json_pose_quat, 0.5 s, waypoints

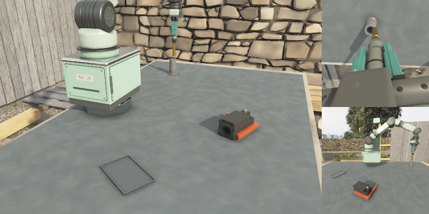R 91 561 248, 0 1 -100, 24 -97 -1, 31. Camera 638 -919 476, -36 84 -40, 92 39 -1
{"arm": {"position": [0.091, 0.561, 0.248], "rotation": [0.003, -0.993, -0.119, 0.001], "gripper": 0.031}}

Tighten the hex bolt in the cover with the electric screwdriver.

{"arm": {"position": [0.214, 0.425, 0.266], "rotation": [0.004, -0.999, -0.038, -0.001], "gripper": 0.021}}
